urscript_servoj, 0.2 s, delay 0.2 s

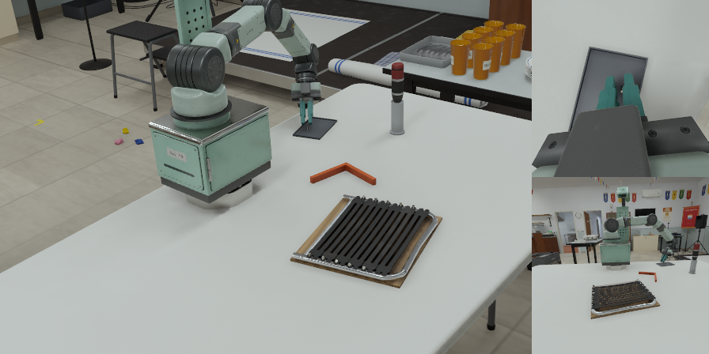R joints -105 79 -3 58 -12 81 162, -54 456 34, 39 -51 -77, -80 -60 0, 12. Camera 1361 -1194 1006, -62 63 -47, 74 67 -8
servoj([-1.8291, 1.3731, -0.0588, 1.0120, -0.2065, 1.4074, 2.8264])
rq_move(222)

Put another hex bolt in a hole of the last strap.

servoj([-1.8275, 1.3942, -0.0596, 0.9901, -0.2059, 1.4081, 2.8250])
